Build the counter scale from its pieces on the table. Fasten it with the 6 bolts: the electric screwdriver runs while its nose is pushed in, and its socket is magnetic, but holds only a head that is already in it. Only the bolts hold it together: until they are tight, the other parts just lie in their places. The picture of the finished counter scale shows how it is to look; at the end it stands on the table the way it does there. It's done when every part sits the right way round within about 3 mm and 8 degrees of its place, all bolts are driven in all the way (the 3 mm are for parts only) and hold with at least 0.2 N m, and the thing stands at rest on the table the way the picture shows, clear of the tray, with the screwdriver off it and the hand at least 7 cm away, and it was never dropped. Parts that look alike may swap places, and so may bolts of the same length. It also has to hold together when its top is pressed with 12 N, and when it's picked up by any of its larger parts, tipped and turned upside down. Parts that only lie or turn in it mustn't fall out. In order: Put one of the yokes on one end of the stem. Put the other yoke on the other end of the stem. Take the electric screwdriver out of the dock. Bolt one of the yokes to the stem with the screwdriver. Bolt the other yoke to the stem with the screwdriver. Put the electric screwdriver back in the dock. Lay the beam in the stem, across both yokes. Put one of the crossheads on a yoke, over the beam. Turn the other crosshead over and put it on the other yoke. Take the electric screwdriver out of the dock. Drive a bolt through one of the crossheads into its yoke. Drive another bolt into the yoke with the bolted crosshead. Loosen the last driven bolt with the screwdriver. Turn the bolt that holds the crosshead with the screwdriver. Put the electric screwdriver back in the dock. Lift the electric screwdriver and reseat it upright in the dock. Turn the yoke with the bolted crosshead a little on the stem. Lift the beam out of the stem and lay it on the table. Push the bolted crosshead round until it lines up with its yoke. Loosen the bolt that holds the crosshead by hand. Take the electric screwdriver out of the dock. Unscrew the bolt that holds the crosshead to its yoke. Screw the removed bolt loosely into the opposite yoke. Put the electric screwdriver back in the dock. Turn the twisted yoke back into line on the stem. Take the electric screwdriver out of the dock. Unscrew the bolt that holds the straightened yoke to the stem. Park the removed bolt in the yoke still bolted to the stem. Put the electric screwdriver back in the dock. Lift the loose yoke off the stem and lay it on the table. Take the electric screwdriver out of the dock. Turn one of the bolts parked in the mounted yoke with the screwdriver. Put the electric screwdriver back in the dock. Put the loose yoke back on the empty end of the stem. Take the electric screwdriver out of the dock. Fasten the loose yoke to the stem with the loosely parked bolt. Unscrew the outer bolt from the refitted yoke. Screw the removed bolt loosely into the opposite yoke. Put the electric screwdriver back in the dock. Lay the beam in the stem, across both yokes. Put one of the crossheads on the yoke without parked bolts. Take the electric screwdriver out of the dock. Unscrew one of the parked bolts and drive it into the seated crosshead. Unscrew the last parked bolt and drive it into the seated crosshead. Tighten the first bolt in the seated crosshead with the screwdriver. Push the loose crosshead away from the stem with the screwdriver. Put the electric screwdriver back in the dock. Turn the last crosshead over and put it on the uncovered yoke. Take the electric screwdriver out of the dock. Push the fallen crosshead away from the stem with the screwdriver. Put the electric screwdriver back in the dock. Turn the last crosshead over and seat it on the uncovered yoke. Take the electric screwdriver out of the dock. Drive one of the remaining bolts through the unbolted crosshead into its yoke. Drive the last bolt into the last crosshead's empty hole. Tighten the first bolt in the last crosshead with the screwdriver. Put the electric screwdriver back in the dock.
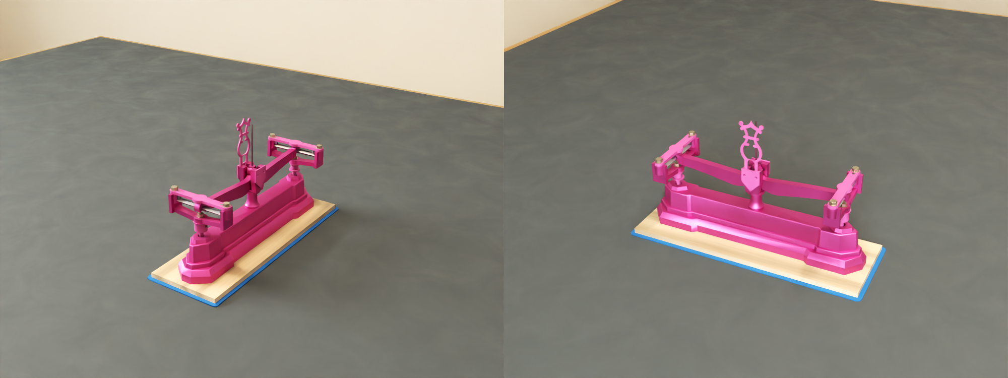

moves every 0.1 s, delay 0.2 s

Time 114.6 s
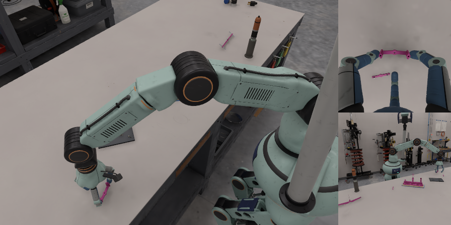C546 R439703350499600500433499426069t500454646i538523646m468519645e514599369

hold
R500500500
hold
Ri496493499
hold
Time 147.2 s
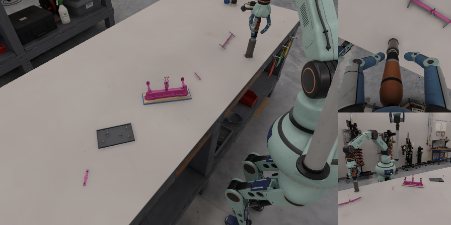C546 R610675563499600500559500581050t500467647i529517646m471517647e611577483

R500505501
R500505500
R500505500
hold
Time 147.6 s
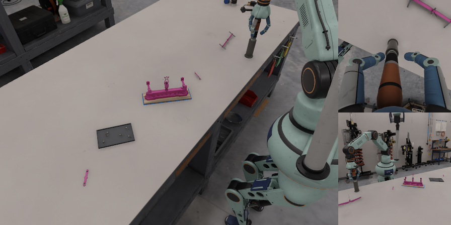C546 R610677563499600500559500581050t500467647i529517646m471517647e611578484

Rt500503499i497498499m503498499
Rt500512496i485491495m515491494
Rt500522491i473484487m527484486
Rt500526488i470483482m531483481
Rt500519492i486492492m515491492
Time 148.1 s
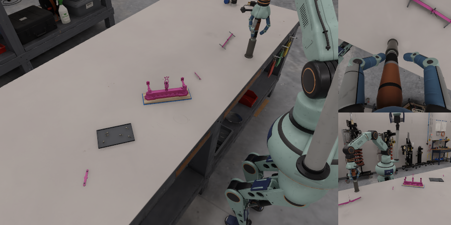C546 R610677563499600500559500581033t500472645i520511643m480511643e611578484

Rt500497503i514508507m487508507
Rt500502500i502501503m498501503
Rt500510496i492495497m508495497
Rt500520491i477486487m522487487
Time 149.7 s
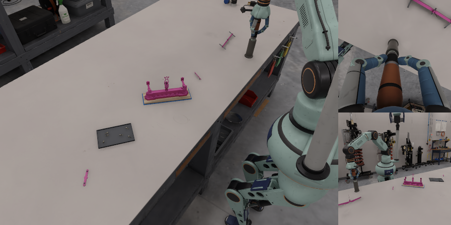C546 R610677563499600500559501581022t500474645i512508643m487508643e611578484

R501492500
R501483500
R501476500
R500471500m525483479
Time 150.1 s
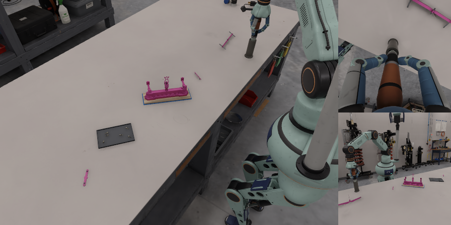C546 R611673563499600500559500581022t500474645i512508643m487508643e611576483

R498467500
R498465500i476483479
R500464499
R501467499499500499500
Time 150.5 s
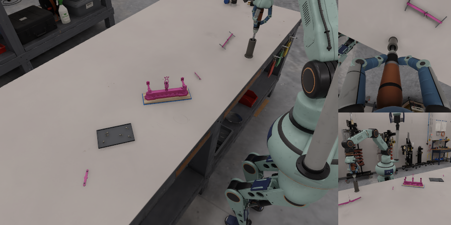C546 R610662563499600501559500581022t500474645i512508643m487508643e611573480

R500470500i476483480m525482479
R500476501
R500484501
R500491500i476482480
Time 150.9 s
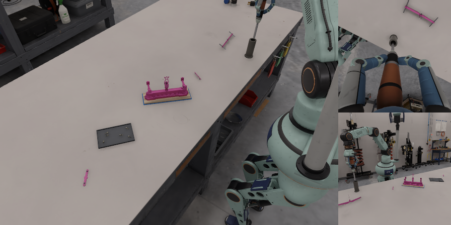C546 R610647563500600500559500581022t500474645i512508643m487508643e611569477

hold
hold
hold
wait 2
Rm524482479
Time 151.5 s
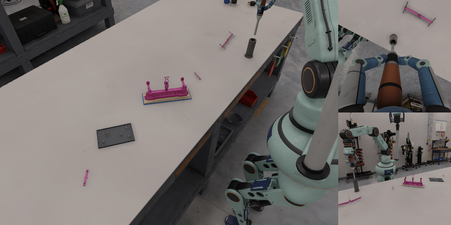C546 R610645563500600500559500581022t500474645i512508643m487508643e611569477

hold
hold
hold
hold
hold
hold
Rm524481479
Ri477482480
Rt500528485
hold
hold
hold
hold
hold
Ri477481480
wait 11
Ri478481481m524481480
hold
Rt500529484
hold
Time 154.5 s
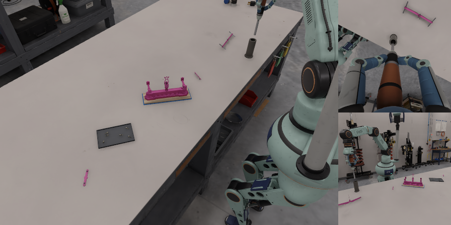C546 R610645563500600500559500581022t500474645i513507643m487508643e611569477

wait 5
Rm523481480
R499498499
R495494496500499500500
R490490492501498500500
R482485487501496499500
R474482481500494498500
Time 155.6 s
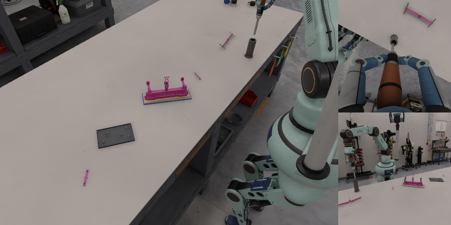C546 R608643561500600500558500582022t500474645i513507643m487508643e610566475

R466482475499492499500
R462484471499491499500
R461488470499491499500
R459491469498490500500
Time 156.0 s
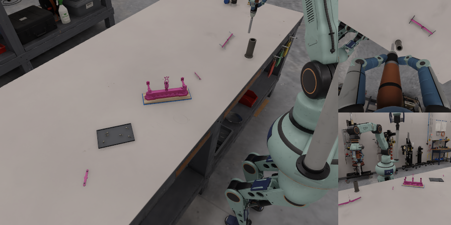C546 R594636551502600501548498588022t500474645i513507643m487508643e604559465

R459492470498489500500
R458493471498489500500
R457494470498489500500t500530484
R457495469498489500500
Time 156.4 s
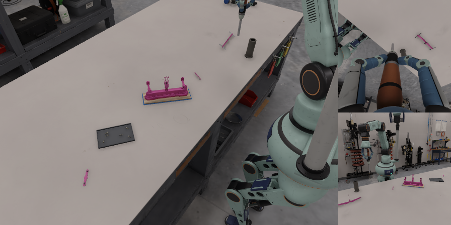C546 R579633539503600500535499594022t500474645i513507643m487508643e599554458

R458496470498489501500
R458497470498489501500
R457498470498489500500
R457499469498488500500i478481481
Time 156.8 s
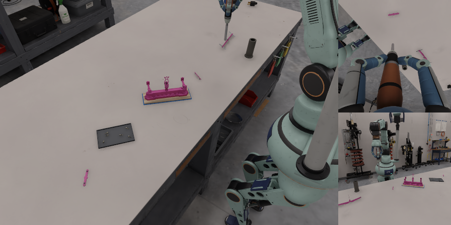C546 R557631524503600498517502599022t500474645i513507643m487508643e593550448

R457500469499488501500
R458501468499488502500t500530483
R458502467498488502500
R459502467499488501500
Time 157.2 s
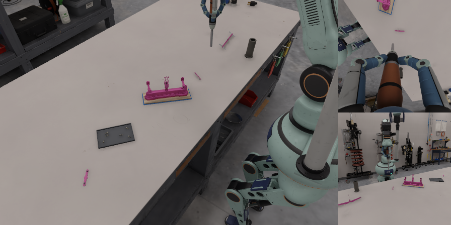C546 R541631511504600497501503600022t500474645i513507643m487508643e589550445

R460502468499488501500
R459501469499488501500
R459502469499488501500
R460504468499489502500
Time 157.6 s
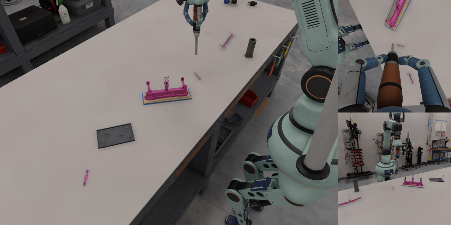C546 R520632495504600497480504598022t500474645i513507643m487508643e581551440

R461505468499489502500
R460505468500489502500
R459506467500489502500
R460506466500489502500m522480480
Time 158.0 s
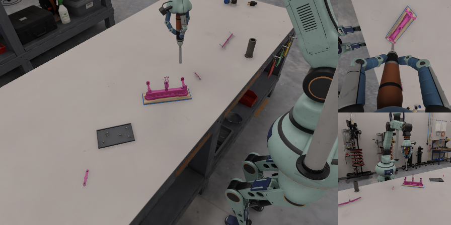C546 R503635481503600497463504593021t500474645i513507643m487508643e573555437

R460507467500490502500
R461507468500491502500
R463508468500490502500i479481482
R464511468500490502500
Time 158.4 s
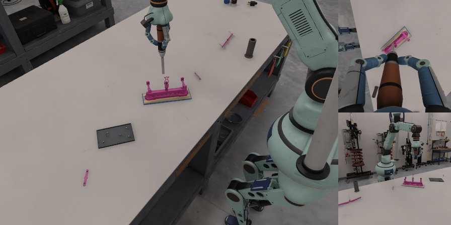C546 R485638466501600497449503586021t500474645i513507643m487508643e563561434

R464514468500491502500
R466517470501492502500
R471520474501493502500
R477519480501494501500
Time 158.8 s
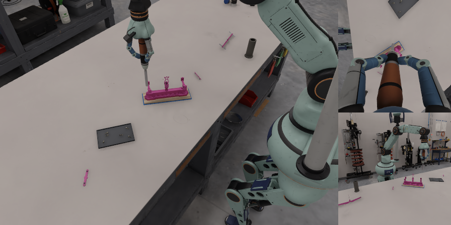C546 R469644452499600498437501578021t500474645i513507643m487508643e553569429

R485514487
R492509492500498500500
hold
R500500499
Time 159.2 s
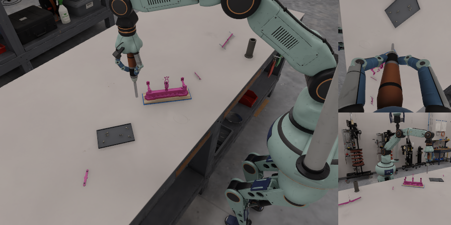C546 R462651445499600499433500574021t500474645i513507643m487508643e547575427

hold
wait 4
B500501500
B500504500
B500510500
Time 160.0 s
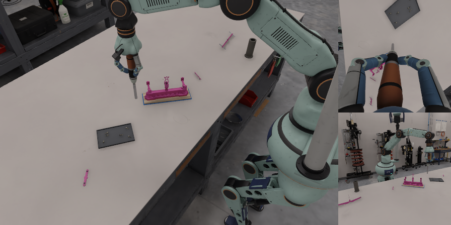C546 R462651445499600499432500573021t500474645i513507643m487508643e547576426

B500516500
B500522500
B500527500
B501531500
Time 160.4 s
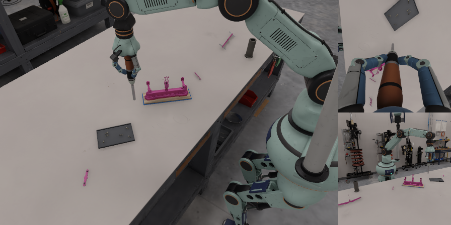C546 R459651442499600499432500573021t500474645i513507643m487508643e544576423

B501533500
B500534500
B500534500
B500533501
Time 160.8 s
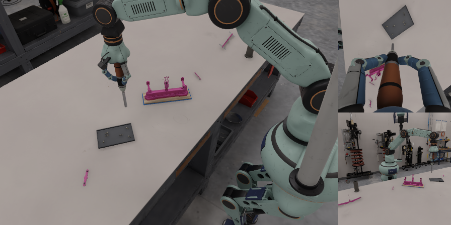C546 R450652429499600499432500573021t500474645i513507643m487508643e534576410

B500531501
B501528500
B501523500
B500518500
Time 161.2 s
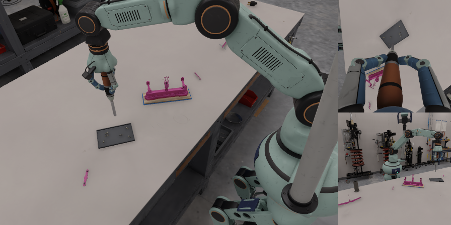C546 R442652417499600499432500573021t500474645i513507643m487508643e526576399

B500512500
B500506500
Ri480481482
hold
